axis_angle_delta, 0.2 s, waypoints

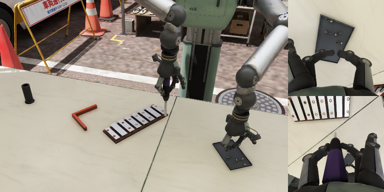R 575 -83 209, -5 -1 -100, -83 55 3, 22, tips 0 -22 144, 23 87 142, 0 17 145, -23 78 145. L 662 206 43, 5 -2 -100, 71 -70 5, 5, tips 0 12 129, 23 -102 129, 0 -11 131, -23 -102 129. Base. Camera 1503 81 808, -80 -23 -56, -28 96 1

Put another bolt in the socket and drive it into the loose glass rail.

right position: 0.0 0.0 0.1; gripper: 0.7; thumb: 0.0 2.4 -1.0; index: 0.0 0.2 -0.2; middle: 0.0 -3.3 -1.8
left position: 0.2 -0.1 -0.3; rotation: -0.06 0.02 1.00 27.1; thumb: 0.0 0.0 0.0; index: 0.0 0.0 0.0; middle: 0.0 0.0 0.0; ring: 0.0 0.0 0.0
base: 0.0 0.0 0.0
